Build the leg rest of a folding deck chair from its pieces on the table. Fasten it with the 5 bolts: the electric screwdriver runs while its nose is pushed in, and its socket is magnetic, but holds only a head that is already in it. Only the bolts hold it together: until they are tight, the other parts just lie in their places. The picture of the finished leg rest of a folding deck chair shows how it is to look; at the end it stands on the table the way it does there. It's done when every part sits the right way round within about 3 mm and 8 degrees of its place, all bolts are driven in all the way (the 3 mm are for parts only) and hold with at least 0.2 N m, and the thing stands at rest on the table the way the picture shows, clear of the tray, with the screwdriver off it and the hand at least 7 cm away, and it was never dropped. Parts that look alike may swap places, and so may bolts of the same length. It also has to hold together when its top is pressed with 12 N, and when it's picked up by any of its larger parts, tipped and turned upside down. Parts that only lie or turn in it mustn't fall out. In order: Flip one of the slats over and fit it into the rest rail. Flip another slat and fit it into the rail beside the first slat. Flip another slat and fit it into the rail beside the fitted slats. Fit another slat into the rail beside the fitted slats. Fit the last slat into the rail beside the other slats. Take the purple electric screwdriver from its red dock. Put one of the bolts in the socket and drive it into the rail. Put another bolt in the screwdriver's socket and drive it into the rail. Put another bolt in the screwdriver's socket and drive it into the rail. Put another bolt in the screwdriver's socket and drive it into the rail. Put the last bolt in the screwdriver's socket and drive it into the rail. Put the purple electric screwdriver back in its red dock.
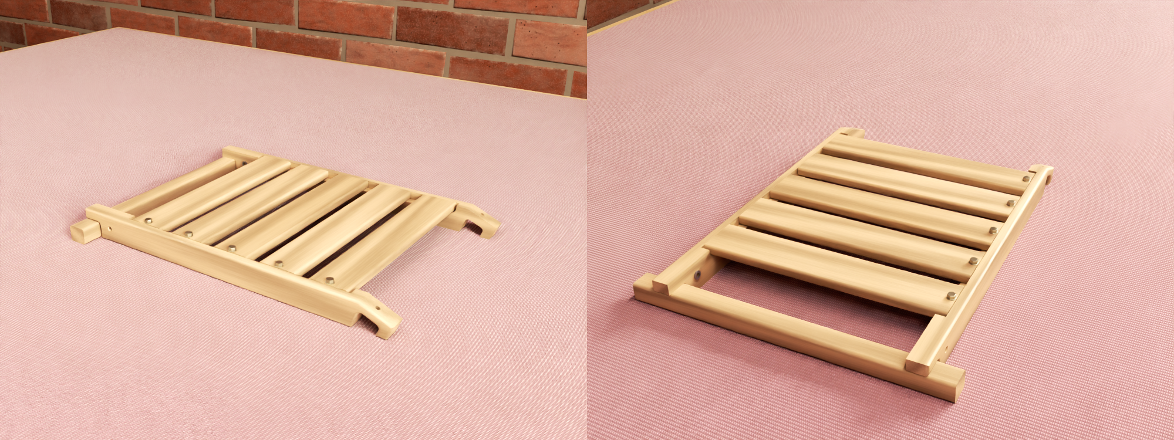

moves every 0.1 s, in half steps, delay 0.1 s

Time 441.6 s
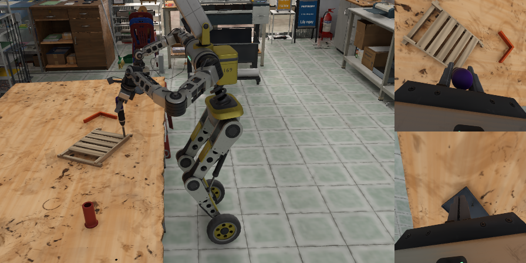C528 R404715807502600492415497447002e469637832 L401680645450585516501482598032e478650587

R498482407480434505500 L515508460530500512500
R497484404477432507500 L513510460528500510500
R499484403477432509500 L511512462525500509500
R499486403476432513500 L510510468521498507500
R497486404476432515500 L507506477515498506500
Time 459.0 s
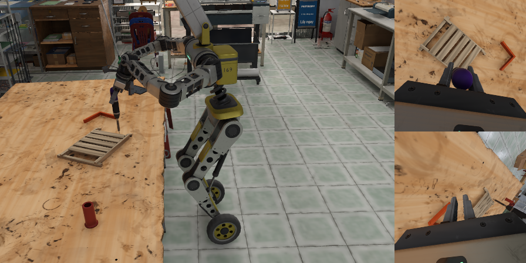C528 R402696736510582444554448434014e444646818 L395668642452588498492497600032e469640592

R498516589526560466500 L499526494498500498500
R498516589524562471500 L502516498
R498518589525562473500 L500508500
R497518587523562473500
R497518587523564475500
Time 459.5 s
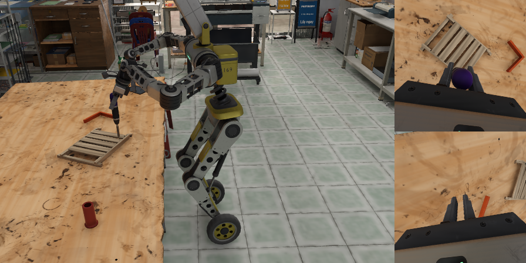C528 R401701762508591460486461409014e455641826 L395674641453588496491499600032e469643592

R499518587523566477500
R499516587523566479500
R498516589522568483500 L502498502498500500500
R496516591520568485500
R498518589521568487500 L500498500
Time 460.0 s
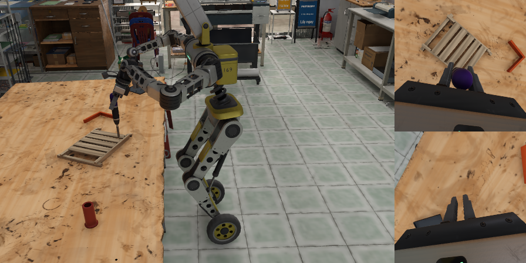C528 R400706784505596474433484428014e461639829 L395674641453588496492500600032e469643592

R499518587521568489500
R499518587521570491500
R499516587519568493500
R499518587518566496500
R498522579516560498500
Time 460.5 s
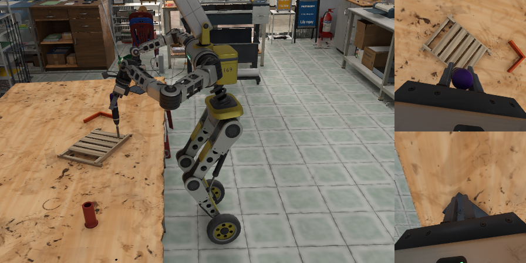C528 R400710808502599490402500481014e466638831 L395674641453588496492500600032e469643592

R498526565514550498500
R498528549512538498500
R498528531508526501500
R500526516504514501500
R501520506
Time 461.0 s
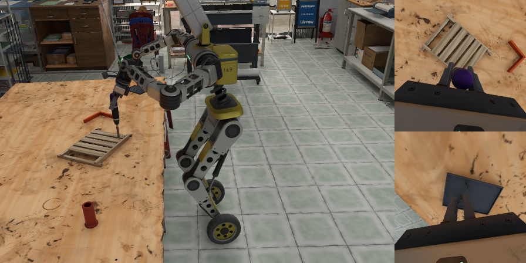C528 R400718822500600499402501520014e467639831 L395674641453588496492500600032e469643592

R500512500
hold
hold
R500500500
hold
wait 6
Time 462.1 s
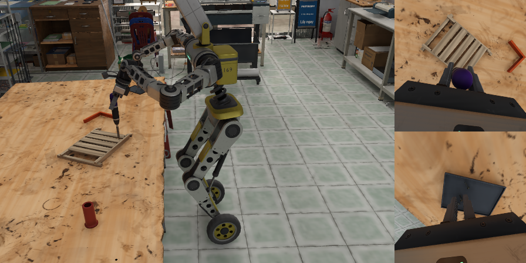C528 R399720822501600500402501520014e466639831 L395674641453588496492500600032e469643592

hold
hold
hold
hold
hold
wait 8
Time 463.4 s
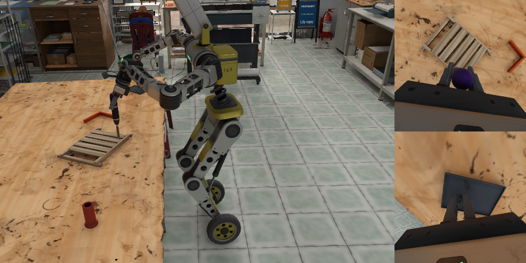C528 R399720822500600500402501520014e466639831 L395674641453588496492500600032e469643592

hold
hold
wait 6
L500500502
L503502504
L503504504
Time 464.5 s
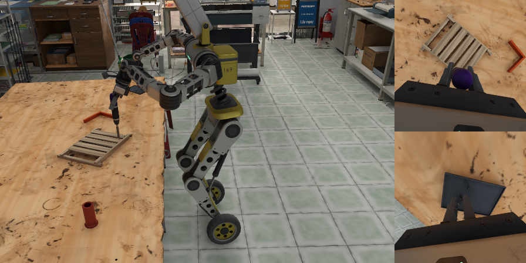C528 R399720822500600500402501520014e466639831 L395674641453588496492500600032e469643593

L502506502
L500506502
L500504500
L500504500
L500504500
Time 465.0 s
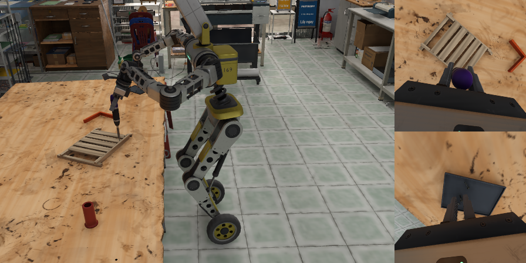C528 R399720822500600500402501520014e466639831 L395676642453588496492500600032e469644593

L500502502
L500500502
L502500500
hold
L500498500
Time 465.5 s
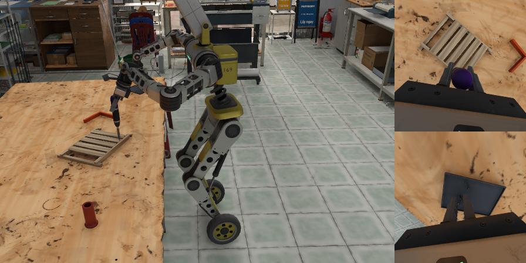C528 R399720822501600500402501520014e466639831 L395677642453588496492500600032e469644593

L500498502
L500500502
hold
L500502500
hold
hold
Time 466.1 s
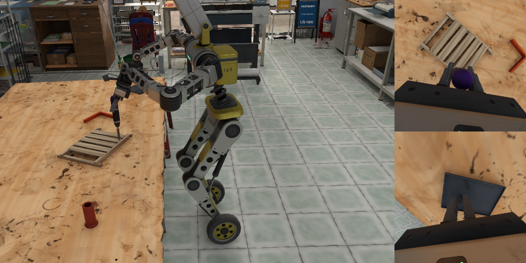C528 R399720822500600500402501520014e466639831 L395678642453588496492500600032e469645593

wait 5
L498500502
L496502503500500498500
L495502505499500496500
L495504505499500496500
L496506503
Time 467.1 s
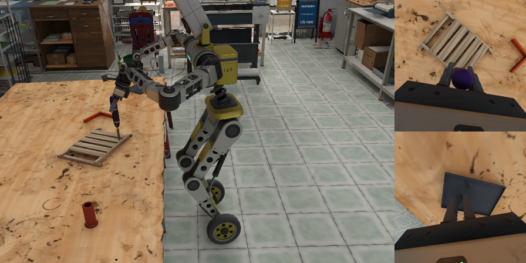C528 R400720822500600500402501520014e466639831 L394678642455589495491501600032e468644594

L498508500500500498500
L498510500
R500500500
hold
hold
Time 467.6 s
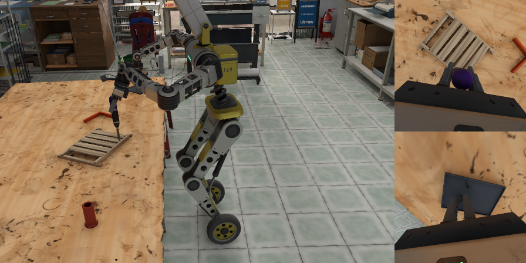C528 R400720822500600500402500520014e466639831 L394678643455589494491502600032e466644595

hold
hold
hold
L500506500
hold
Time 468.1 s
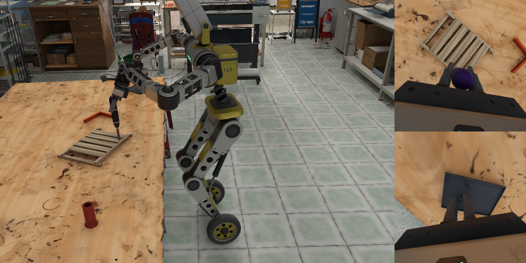C528 R400720822500600500402501520014e466639831 L394679643456589494491502600032e466644595

hold
hold
L500508500
hold
L500506500
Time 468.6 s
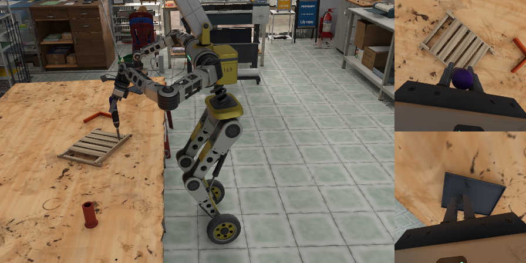C528 R400720822500600500402500520014e466639831 L394679642456589494491502600032e466645595

L500502500
L500500500
L500498500
hold
L498498500
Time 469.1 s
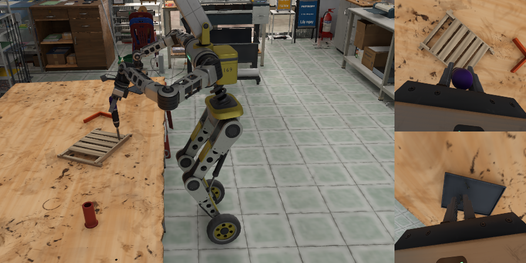C528 R400720822500600500402501520014e466639831 L394678642456589494491502600032e466644595

hold
L500498500
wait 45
L500500500
hold
L500504500
L500508500
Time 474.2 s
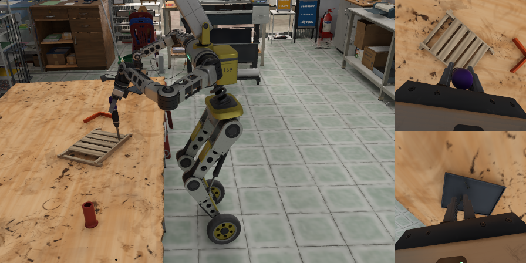C528 R400720822500600500402501520014e466639831 L394678642456590494492502600032e466644595

L500510500
L500510500
hold
hold
hold
